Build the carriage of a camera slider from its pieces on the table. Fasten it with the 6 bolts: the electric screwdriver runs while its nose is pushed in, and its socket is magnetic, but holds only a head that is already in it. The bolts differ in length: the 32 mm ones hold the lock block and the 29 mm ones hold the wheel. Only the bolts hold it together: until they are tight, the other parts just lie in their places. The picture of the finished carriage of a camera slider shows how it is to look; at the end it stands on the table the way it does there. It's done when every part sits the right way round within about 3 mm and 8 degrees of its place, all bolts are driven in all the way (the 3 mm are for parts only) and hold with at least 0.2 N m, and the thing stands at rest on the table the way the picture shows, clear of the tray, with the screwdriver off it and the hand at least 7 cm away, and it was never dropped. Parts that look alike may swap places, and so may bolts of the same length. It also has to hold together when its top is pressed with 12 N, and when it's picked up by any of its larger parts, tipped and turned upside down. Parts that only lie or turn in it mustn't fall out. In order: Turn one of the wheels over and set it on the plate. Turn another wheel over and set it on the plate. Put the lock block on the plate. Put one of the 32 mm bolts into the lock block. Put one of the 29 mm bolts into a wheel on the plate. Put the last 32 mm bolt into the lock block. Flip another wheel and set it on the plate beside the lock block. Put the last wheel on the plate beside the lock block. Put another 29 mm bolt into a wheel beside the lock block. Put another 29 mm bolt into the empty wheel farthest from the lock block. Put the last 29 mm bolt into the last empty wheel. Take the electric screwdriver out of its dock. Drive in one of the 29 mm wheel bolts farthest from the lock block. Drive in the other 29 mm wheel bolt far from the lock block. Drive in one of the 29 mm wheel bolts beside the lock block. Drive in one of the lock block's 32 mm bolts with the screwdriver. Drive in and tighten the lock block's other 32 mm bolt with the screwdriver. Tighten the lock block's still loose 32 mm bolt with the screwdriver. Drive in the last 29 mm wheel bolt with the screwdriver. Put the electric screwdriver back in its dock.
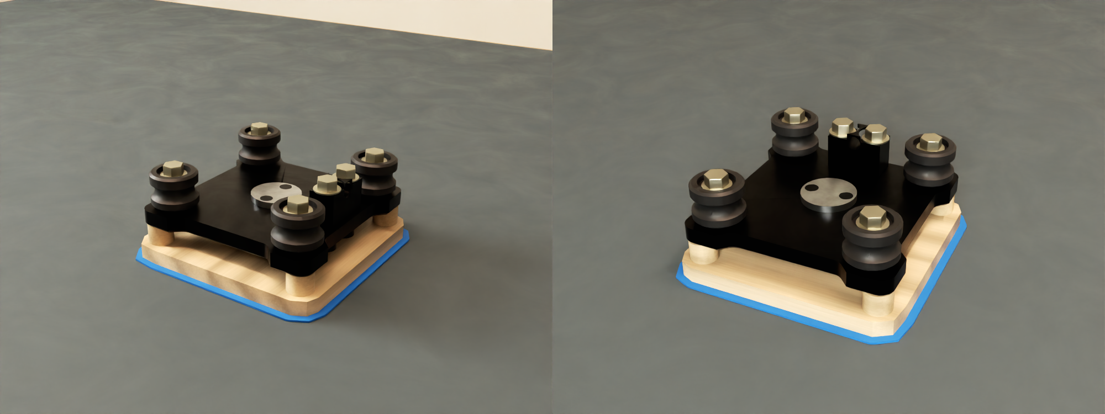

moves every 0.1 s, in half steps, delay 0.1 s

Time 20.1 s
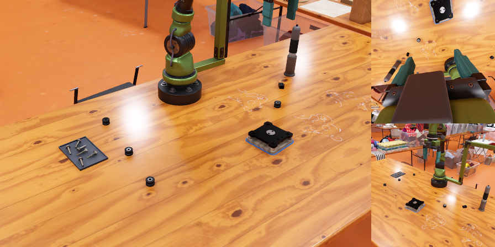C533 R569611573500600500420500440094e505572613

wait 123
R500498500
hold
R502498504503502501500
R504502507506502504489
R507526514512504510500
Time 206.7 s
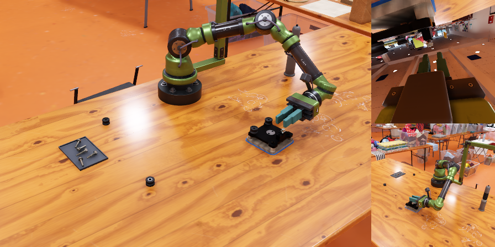C533 R570679535422518440560495420023e567626613

R442488462506534490500
R439490464506534490500
R438490467504534491500
R437492469503534489503
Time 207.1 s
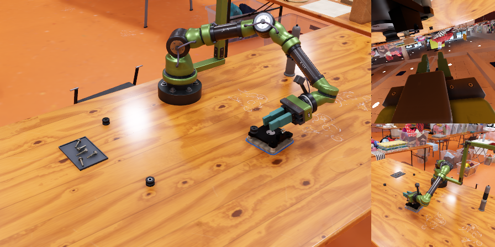C533 R557676527411526463537496407023e564625600

R435494470503534489500
R435496470503534489500
R436496472502534490500
R434498476502534490496
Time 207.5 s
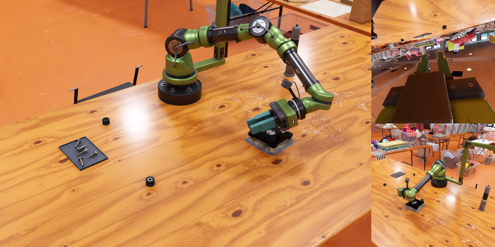C533 R543675520407534488511496401026e559625587

R434498477501534488500
R434498480499534489500
R432500481499534489507
R433502483499534489500
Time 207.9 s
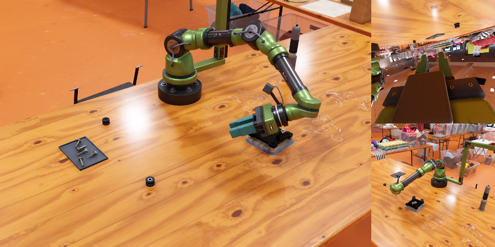C533 R528674515410542512485496401023e551625575

R431502484497534490500
R430502486497534490500
R431504488496534488500
R430504491495534489500
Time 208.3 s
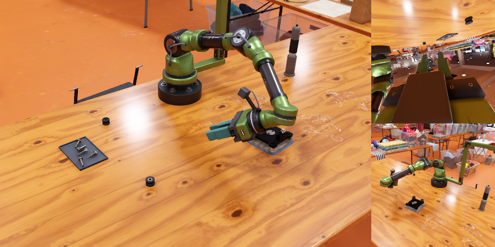C533 R513675512420549534459497409023e541626564

R429502493495534491505
R428504496495536491500
R429506498493536490497
R430506500491534491500
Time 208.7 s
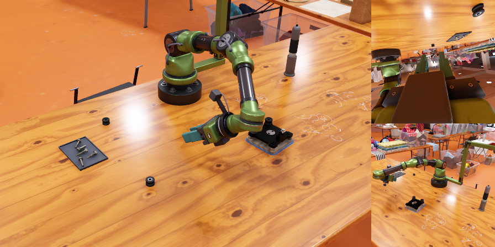C533 R497676511436557552436498423028e528626556

R431506502492534493500
R429508502492536493507
R428508503492536493500
R429510507492534493500
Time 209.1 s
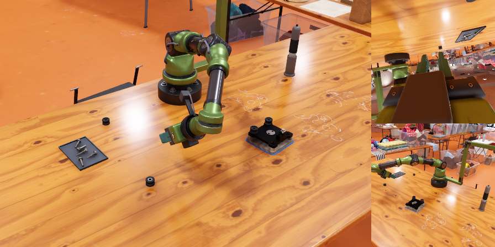C533 R481677511455564563417498444025e515626550

R430510509490534494500
R432510512488534495500
R432510512488534495500
R431512515489536497500
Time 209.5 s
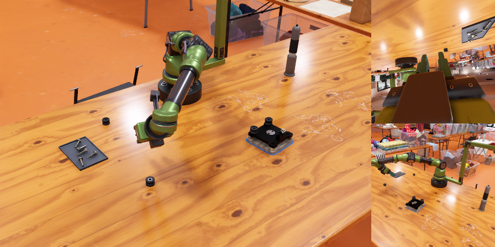C533 R464680514479571567404499471025e502625548

R430514518490536498500e447506493
R431516519490534498500
R432516521488534499500
R433514523488534499500
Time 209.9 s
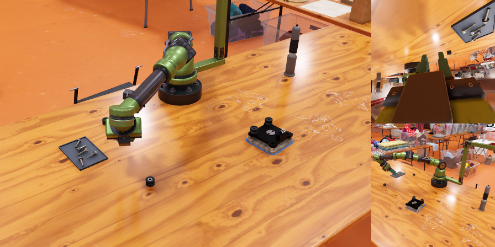C533 R450683517496576565400499494025e490626547

R433516523488534499500
R434518525489536501500
R436520528489536501500
R438522532488534504500e461506507
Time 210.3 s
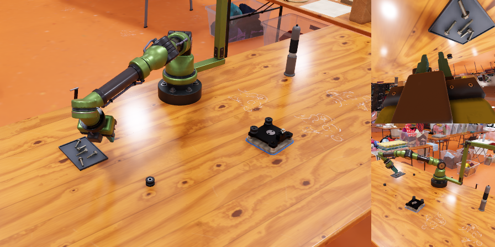C533 R436686523513581557402500522025e478626548

R439524534488534504500
R444526531490532503500
R451526527491528505500
R464524518493520504500
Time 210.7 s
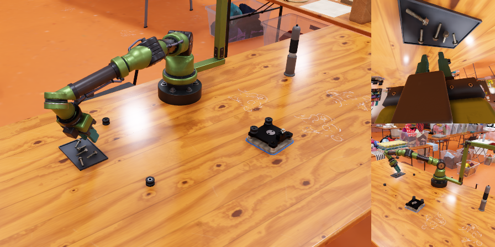C533 R423692530524585546411501546025e469628550

R479522511496512502500
R491514505
R498506501
hold
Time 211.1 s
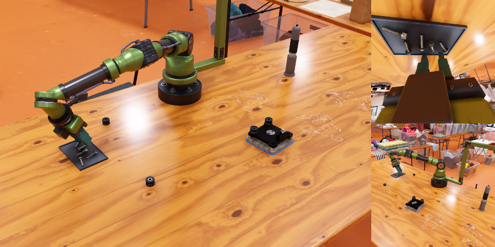C533 R419696532527587542415501552025e467630550

R500502500
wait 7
R500500500500500500493
hold
R501502502501500502488
R501504502
